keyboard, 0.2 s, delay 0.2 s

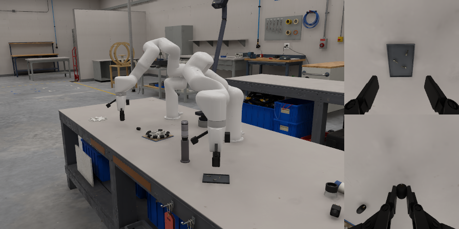R -367 514 2090, 0 100 -2, -12 2 99, 20. L 176 492 1199, 1 100 1, 16 -1 99, 88. Camera 1344, -1 24 97, 100 2 0

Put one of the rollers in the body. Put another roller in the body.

R> d23 r3 s41 k1 q2 x20
